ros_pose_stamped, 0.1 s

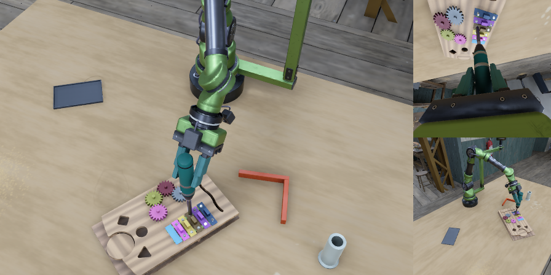R 466 135 199, 56 -5 -83, 10 99 1, 37. Camera 936 397 993, -57 -26 -78, -42 91 0
pose: {position: {x: 0.4662, y: 0.1349, z: 0.1986}, orientation: {x: 0.050, y: 0.954, z: -0.011, w: 0.295}}
gripper: {position: 0.0367}

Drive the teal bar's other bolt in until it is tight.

pose: {position: {x: 0.4653, y: 0.1348, z: 0.1977}, orientation: {x: 0.055, y: 0.954, z: -0.013, w: 0.295}}
gripper: {position: 0.0002}
